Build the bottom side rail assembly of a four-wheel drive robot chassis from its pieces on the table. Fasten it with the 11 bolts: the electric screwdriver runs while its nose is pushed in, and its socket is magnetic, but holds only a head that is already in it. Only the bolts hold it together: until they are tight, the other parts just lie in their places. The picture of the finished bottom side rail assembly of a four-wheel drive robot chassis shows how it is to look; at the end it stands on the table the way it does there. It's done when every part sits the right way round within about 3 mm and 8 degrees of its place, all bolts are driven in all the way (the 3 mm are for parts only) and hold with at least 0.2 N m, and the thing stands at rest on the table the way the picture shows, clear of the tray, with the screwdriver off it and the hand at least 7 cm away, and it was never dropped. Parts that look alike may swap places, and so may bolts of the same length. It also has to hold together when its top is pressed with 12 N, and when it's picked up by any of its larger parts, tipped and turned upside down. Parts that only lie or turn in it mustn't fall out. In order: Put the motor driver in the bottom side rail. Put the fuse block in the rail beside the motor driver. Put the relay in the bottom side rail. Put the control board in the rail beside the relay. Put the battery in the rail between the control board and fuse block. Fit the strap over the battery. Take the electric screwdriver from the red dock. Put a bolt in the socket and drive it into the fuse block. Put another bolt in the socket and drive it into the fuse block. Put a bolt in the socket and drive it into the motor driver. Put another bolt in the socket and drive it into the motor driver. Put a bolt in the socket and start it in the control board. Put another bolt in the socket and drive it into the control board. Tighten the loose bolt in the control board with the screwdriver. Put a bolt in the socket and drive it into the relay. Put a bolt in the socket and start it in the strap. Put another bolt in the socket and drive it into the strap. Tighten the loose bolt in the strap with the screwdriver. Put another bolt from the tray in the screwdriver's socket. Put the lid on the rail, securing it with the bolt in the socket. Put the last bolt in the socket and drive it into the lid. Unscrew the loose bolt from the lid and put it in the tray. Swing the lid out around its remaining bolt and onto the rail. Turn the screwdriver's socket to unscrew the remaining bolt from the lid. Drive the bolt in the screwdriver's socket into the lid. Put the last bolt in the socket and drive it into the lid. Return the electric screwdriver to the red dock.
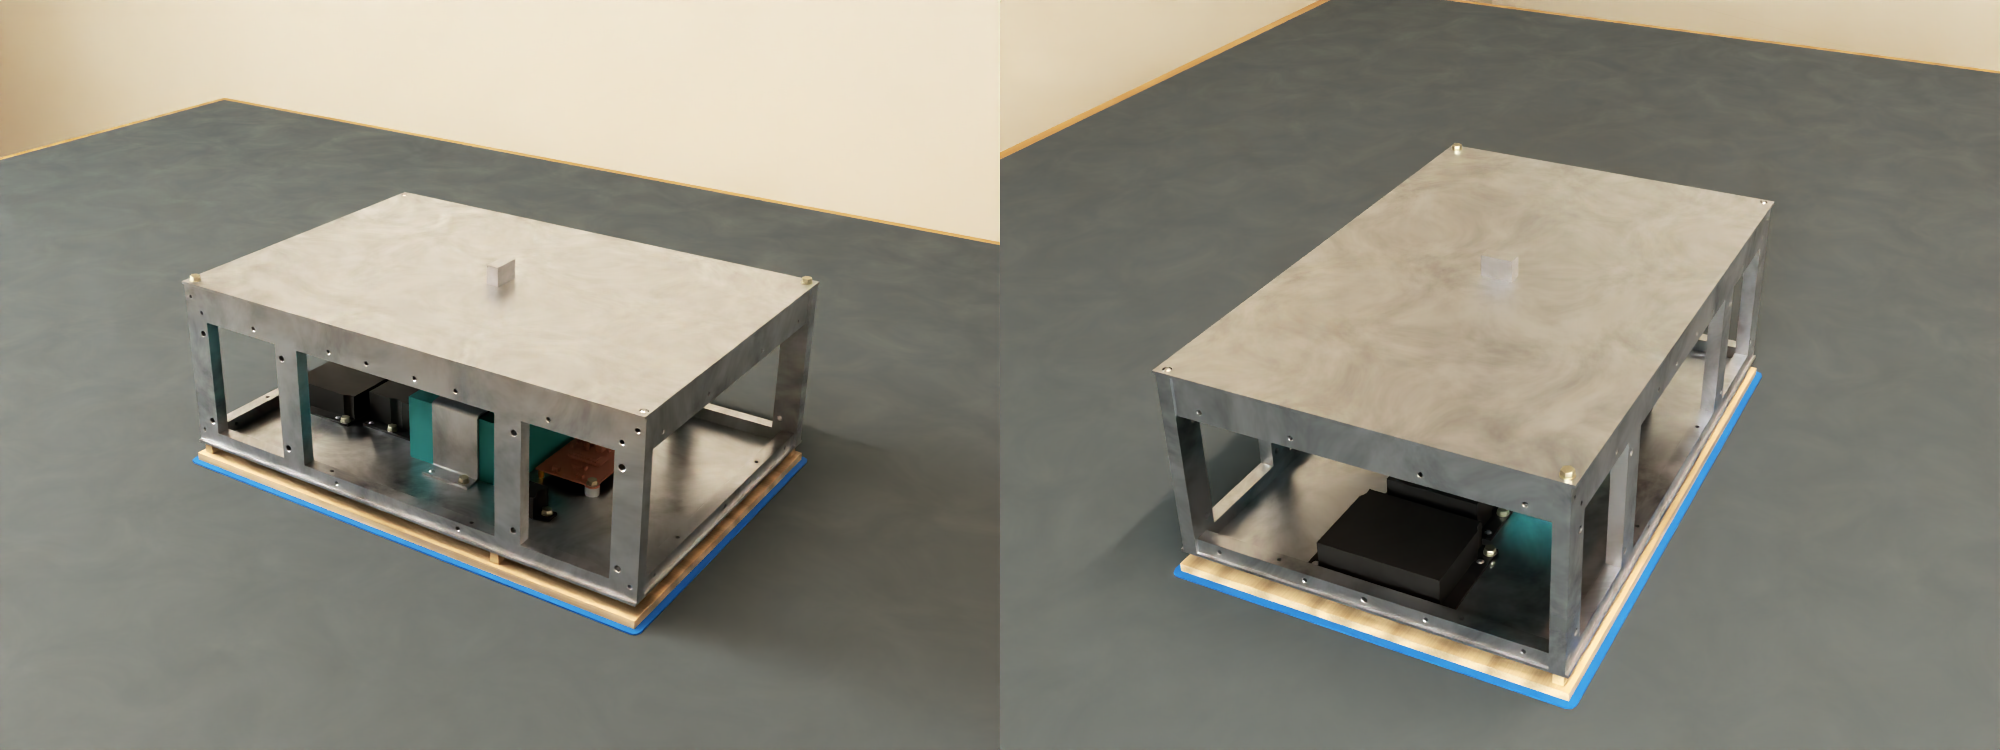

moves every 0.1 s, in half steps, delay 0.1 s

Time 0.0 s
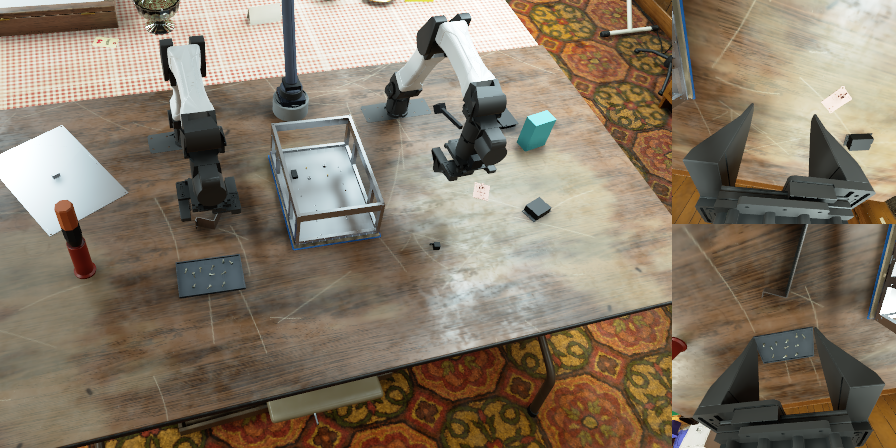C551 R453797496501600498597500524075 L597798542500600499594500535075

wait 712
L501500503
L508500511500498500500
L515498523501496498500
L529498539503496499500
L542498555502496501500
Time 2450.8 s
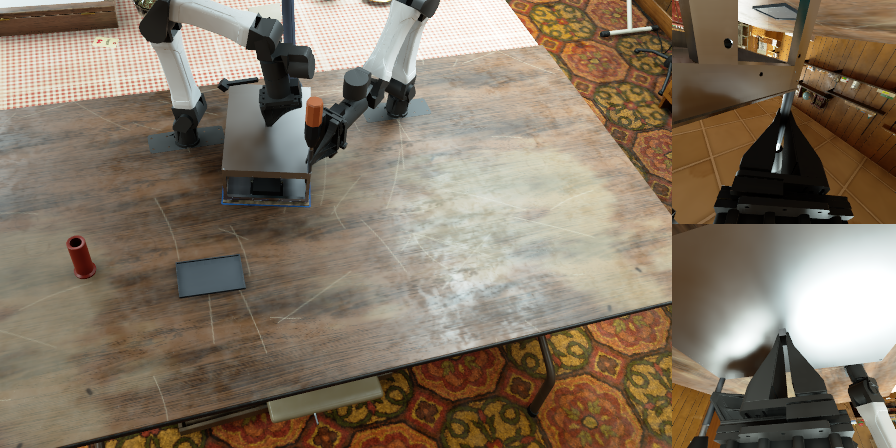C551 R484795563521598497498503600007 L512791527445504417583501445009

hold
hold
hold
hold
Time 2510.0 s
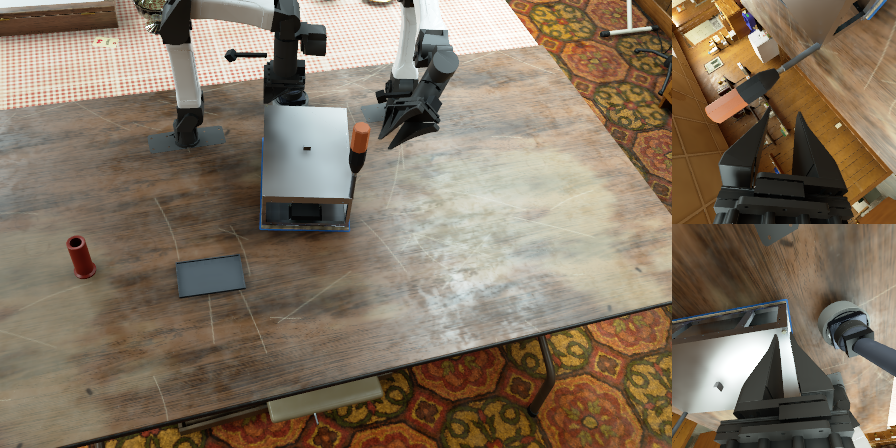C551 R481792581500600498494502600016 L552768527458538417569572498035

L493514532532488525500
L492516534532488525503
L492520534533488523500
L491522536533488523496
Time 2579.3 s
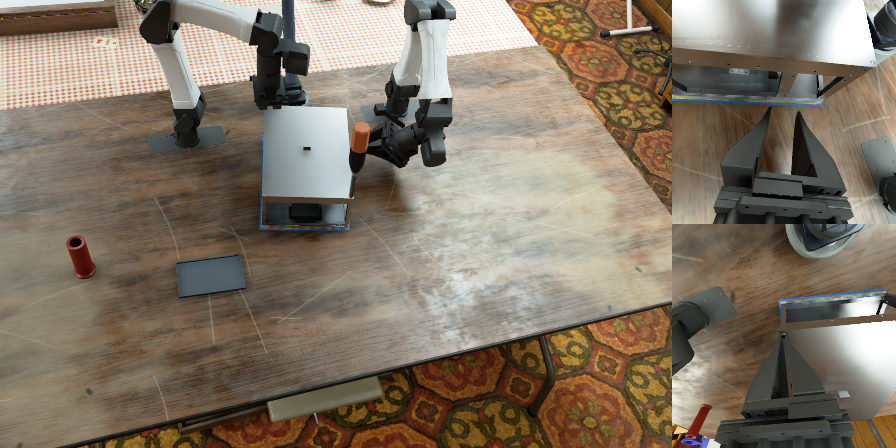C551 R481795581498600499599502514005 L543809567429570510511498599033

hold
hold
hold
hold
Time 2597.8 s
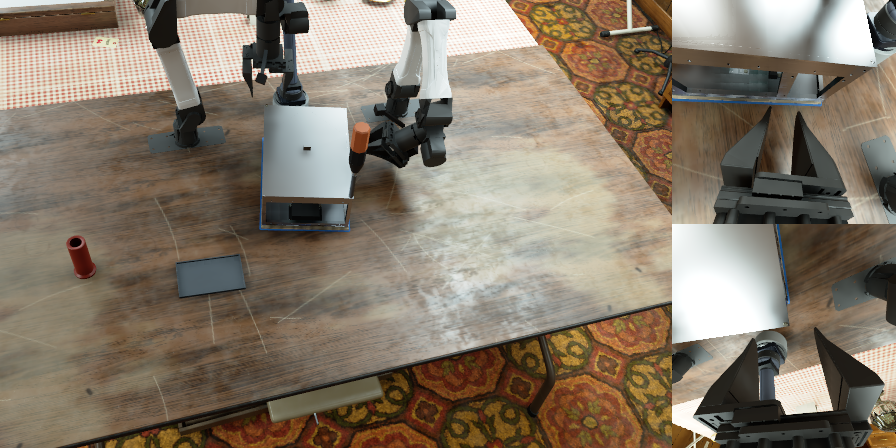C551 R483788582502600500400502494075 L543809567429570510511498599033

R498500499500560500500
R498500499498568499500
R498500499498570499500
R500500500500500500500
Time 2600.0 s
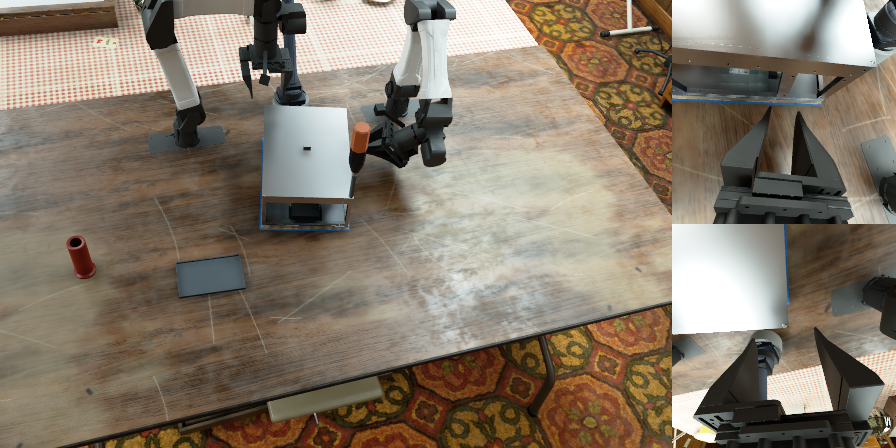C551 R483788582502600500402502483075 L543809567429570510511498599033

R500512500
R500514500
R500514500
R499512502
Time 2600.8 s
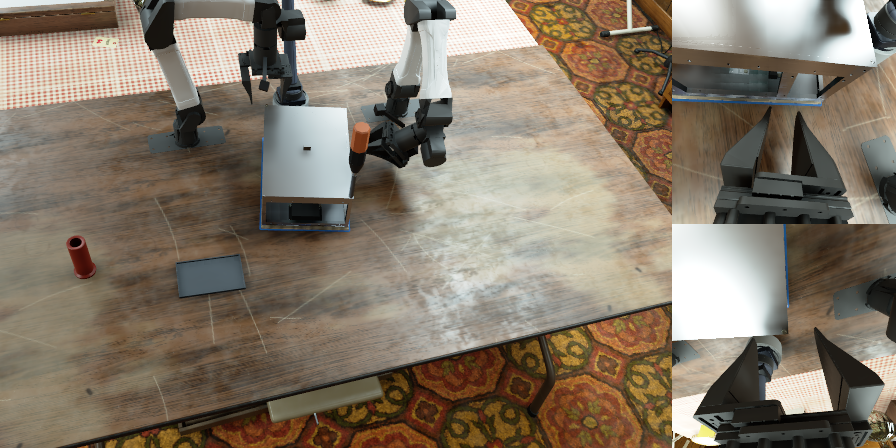C551 R482792582502600500402502483075 L543809567429570510511498599033

R500512500
R500512500
R499512502
R497512501
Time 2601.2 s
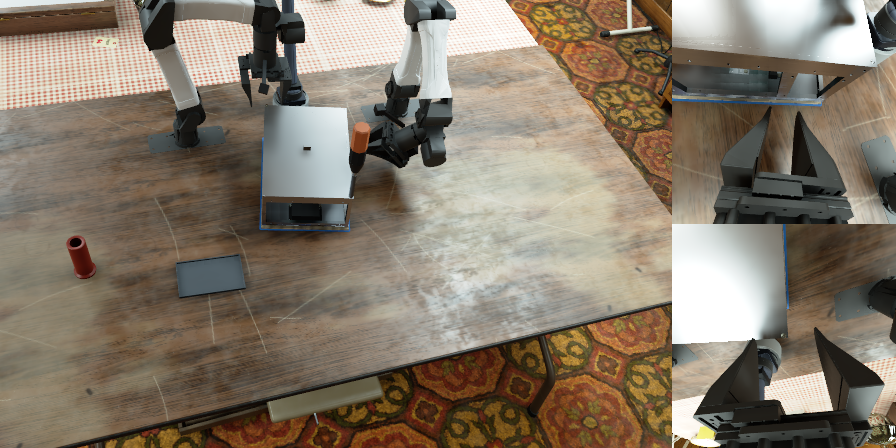C551 R482795582502600500402502483075 L543809567429570510511498599033

R498514499
R500514500
R500516500
R500498500 L500500500
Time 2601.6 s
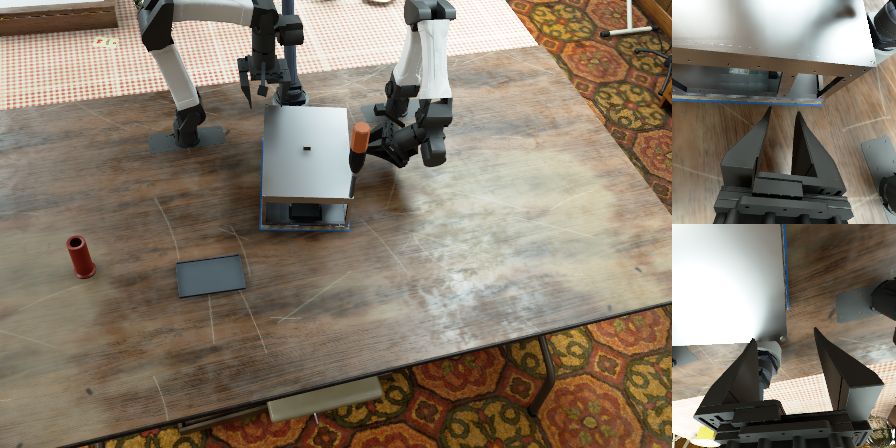C551 R482796582504600500402504483074 L543809567429570510511498599033

hold
hold
hold
hold
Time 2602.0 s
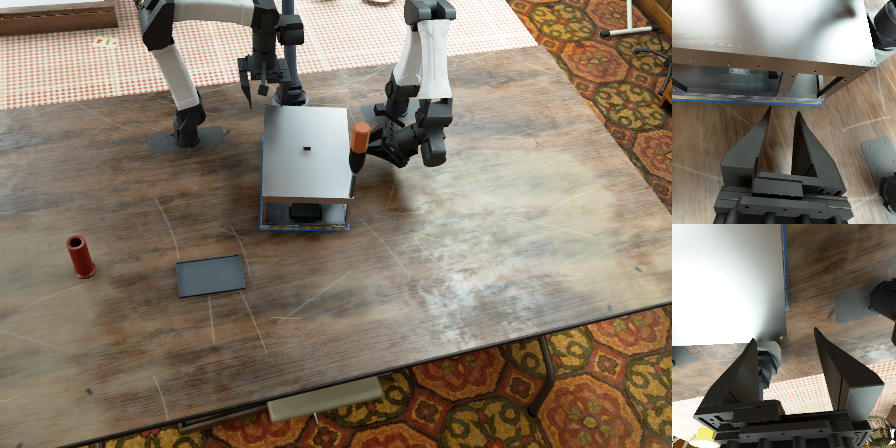C551 R482796582503600500402503482075 L543809566429570510511498599033

hold
R501502503502500501497
hold
R499500502500500500497
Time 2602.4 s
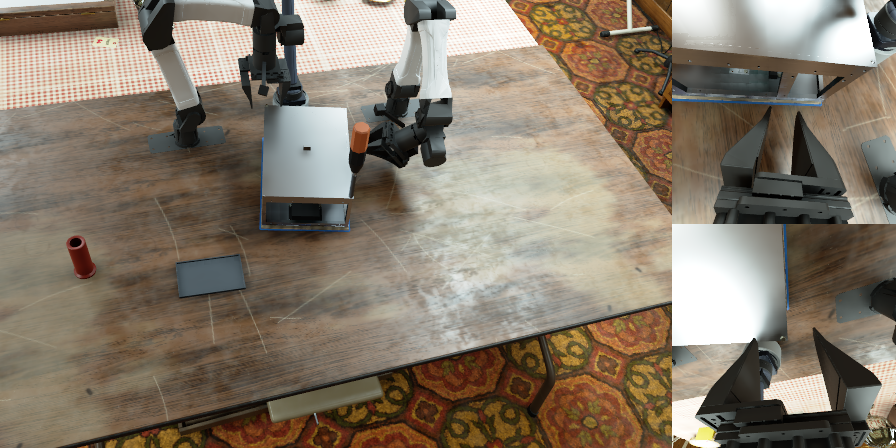C551 R482796582503600500402503482072 L543809566429570510511498599033

hold
R497500501501500503497
hold
R497500501500500500497
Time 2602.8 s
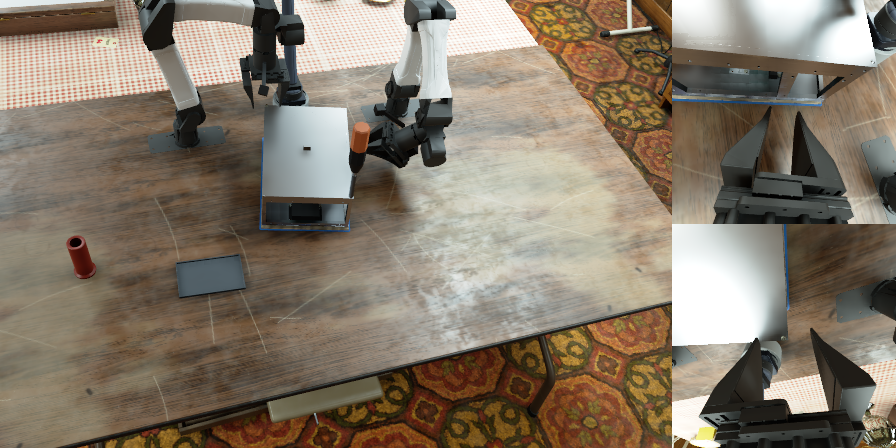C551 R482796582503600500402503482066 L543809566429570510511498599033

R497500501500500500500
R498500499500500500497
hold
R500502500502500501497
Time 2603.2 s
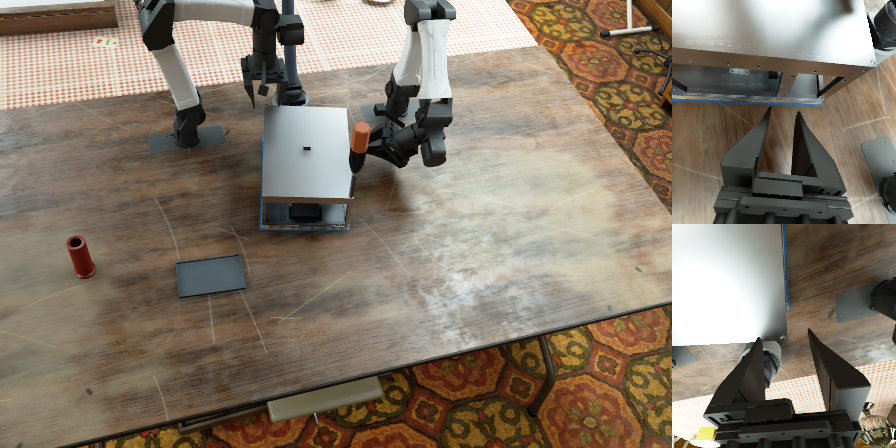C551 R482796582503600500402503483060 L543809566429570510511498599033

hold
R499500502500500500497
hold
R498500499499500502497
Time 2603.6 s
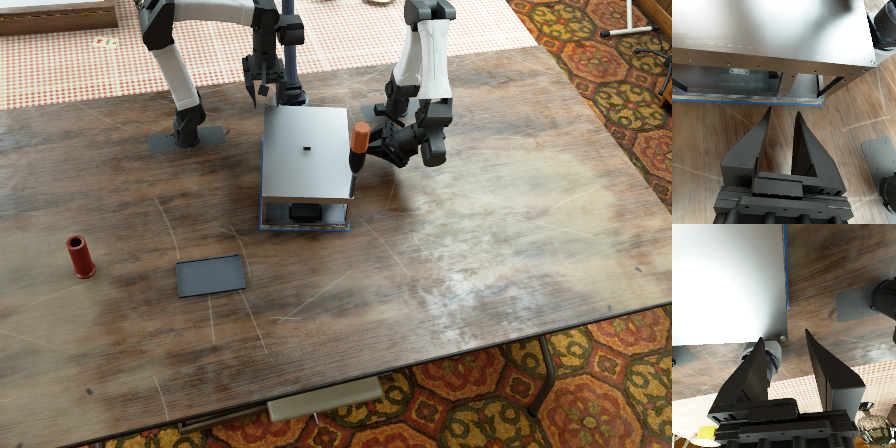C551 R482796582503600500402503483054 L543809566429570510511498599033

hold
R500500500500500500497
R500500500500500500500
R498500499499500502497
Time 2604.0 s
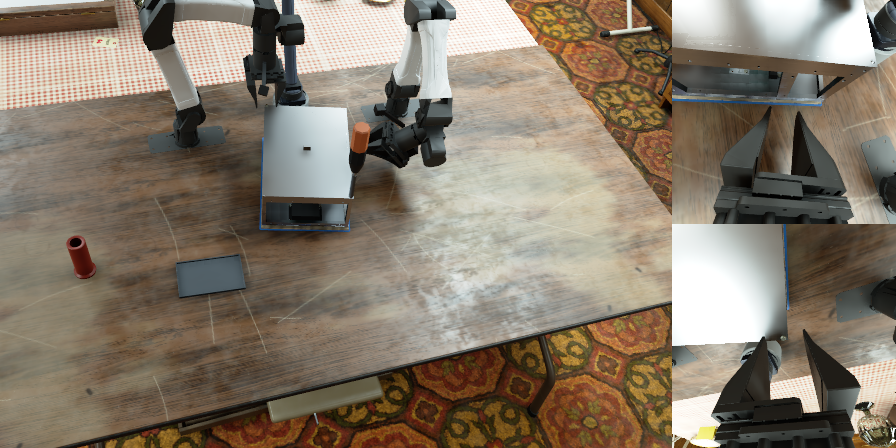C551 R482796582503600500402503483048 L543809566429570510511498599033

hold
R498500499500500500497
hold
R497502501500500500497
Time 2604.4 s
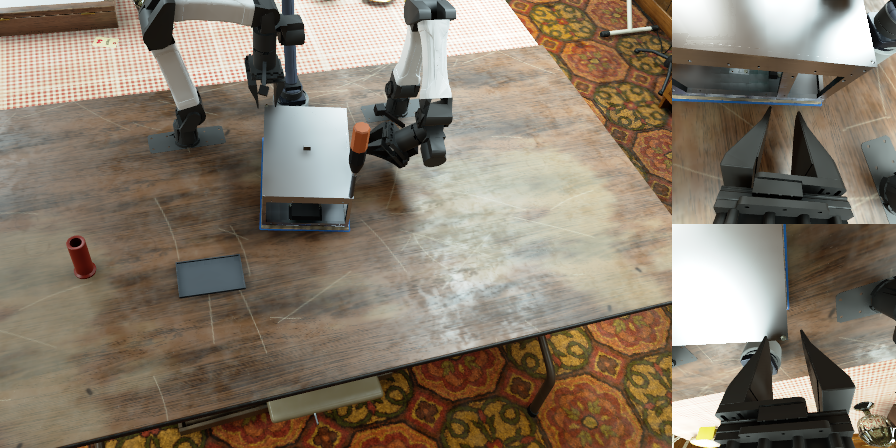C551 R482796582503600500402503483042 L543809566429570510511498599033

hold
R498500499499500502497
hold
R498500499499500502497
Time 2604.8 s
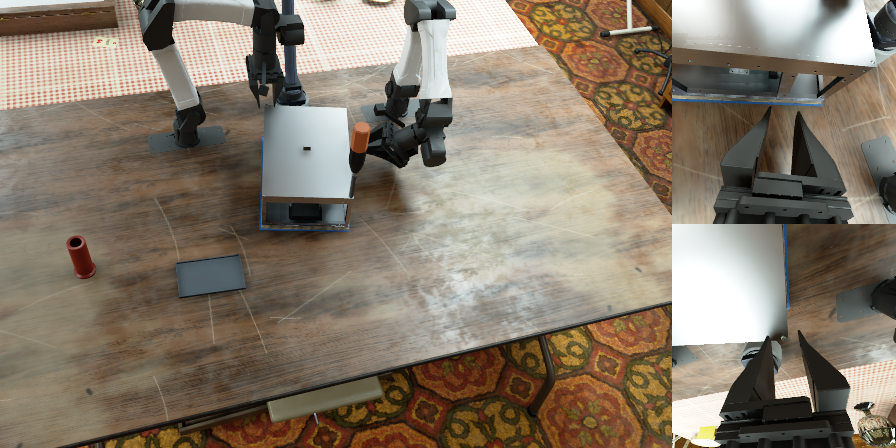C551 R482796582503600500402503483036 L543809566429570510511498599033

hold
R498500499499500502497
hold
R498502499500500500497
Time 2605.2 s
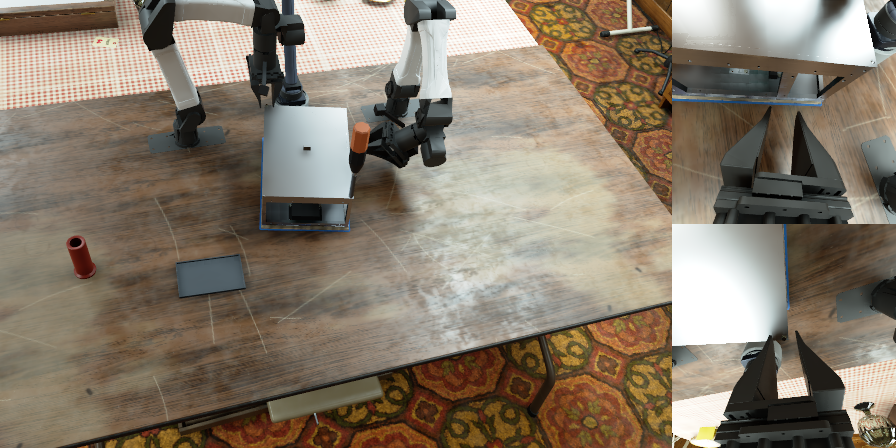C551 R482796582503600500402503483030 L543809566429570510511498599033

hold
R496500500499500502497
hold
R496500498501500503497
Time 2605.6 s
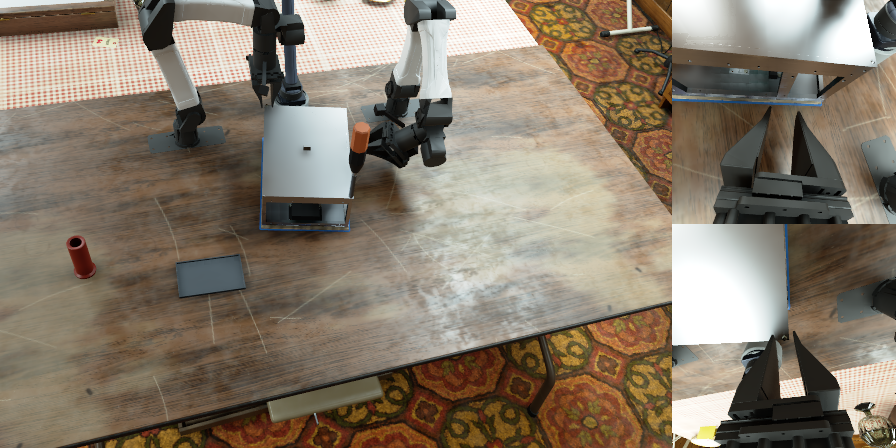C551 R482796582503600500402503483024 L543809566429570510511498599033

hold
R497500501500500500497
hold
R498502499499500502497
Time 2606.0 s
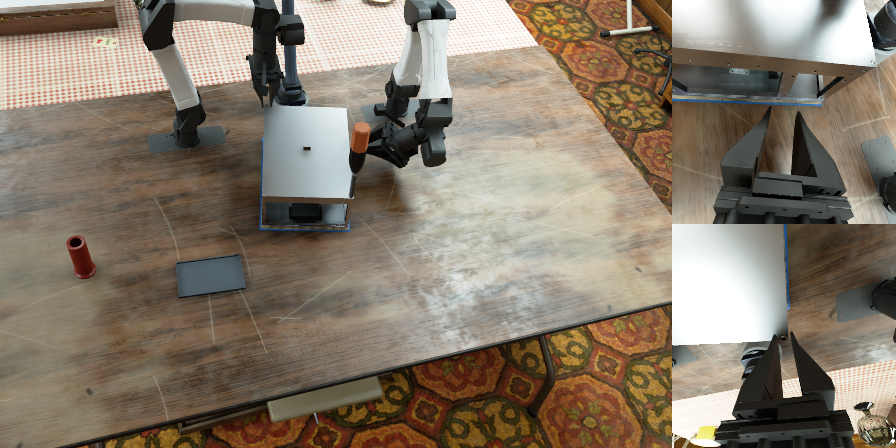C551 R482796582503600500402503483018 L543809566429570510511498599033

hold
R497500501499500502497
hold
R498502499502500501497
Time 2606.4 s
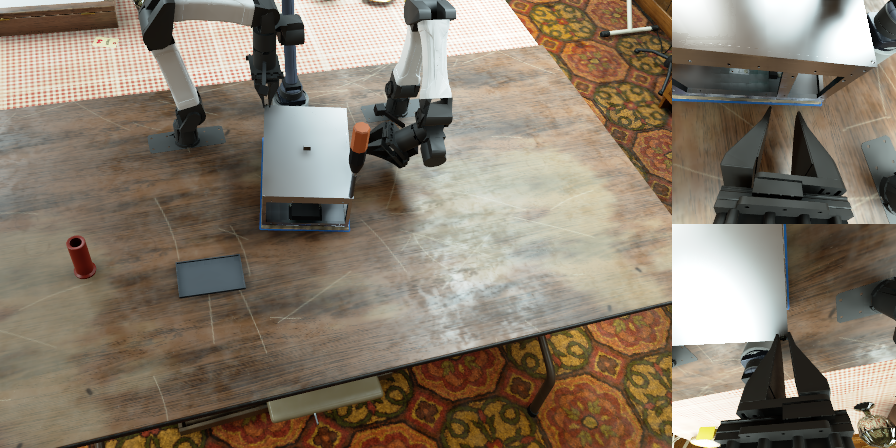C551 R482796582503600500402503483012 L543809566429570510511498599033

hold
R497500501499500502497
R498500499499500502500
hold
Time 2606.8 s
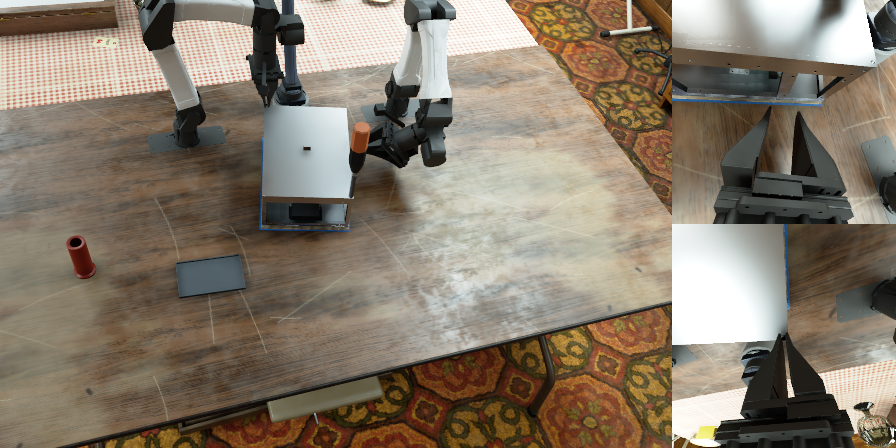C551 R482796582503600500402503482006 L543809566429570510511498599033

hold
hold
R497502501499500502507
hold
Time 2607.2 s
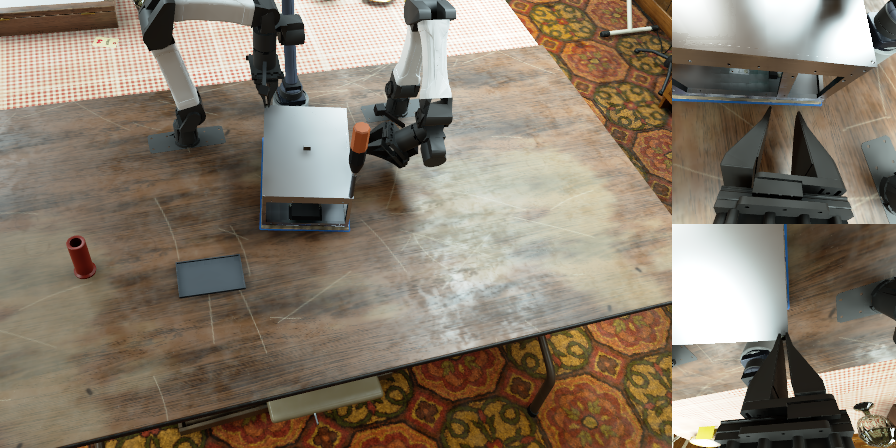C551 R482796582503600500402503482006 L543809566429570510511498599033

hold
hold
hold
hold
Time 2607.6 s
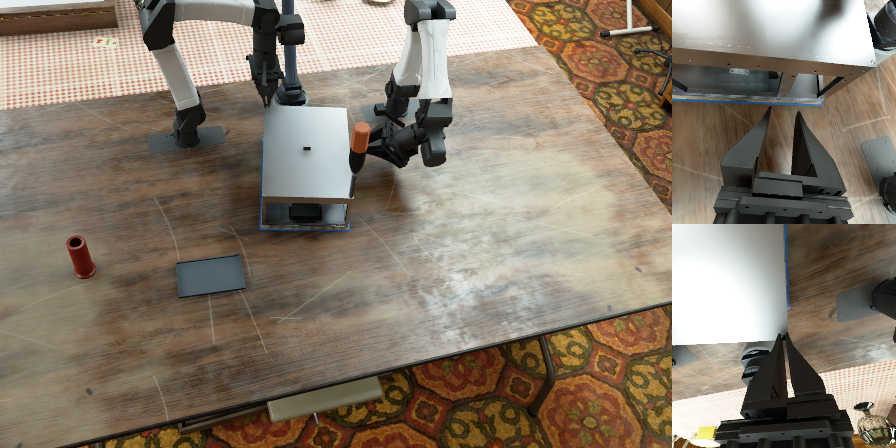C551 R482796582503600500402503482006 L543809566429570510511498599033

hold
hold
hold
hold
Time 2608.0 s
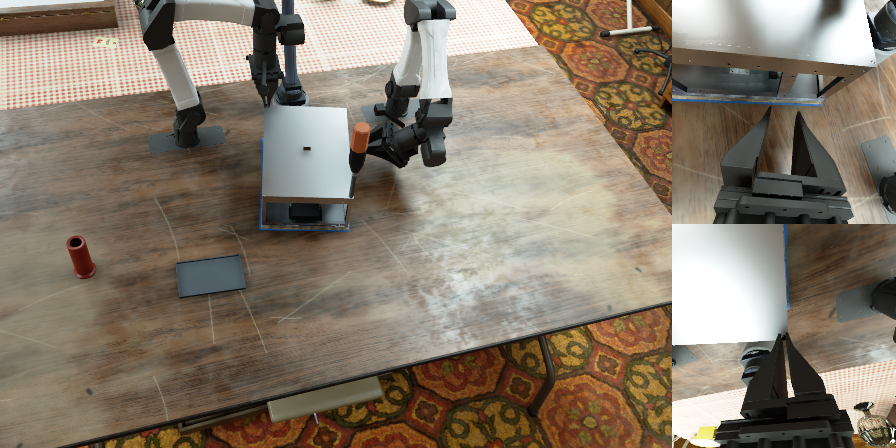C551 R482796582503600500402503482006 L543809566429570510511498599033

hold
hold
hold
hold
